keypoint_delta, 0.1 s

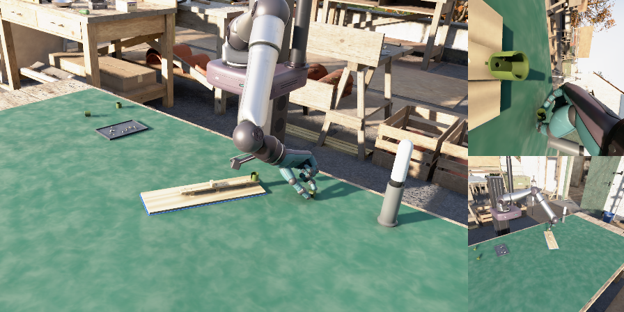R 231 586 999, 61 71 -35, 49 0 87, 20, tips 15 22 125, 15 71 125, 7 44 74, -10 40 66, -21 39 59. Base. Camera 604, 2 44 90, 100 -5 0

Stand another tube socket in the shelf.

R500502499502500504498500496t500500500i500500500m500500500r500500500l500500500 B500500500
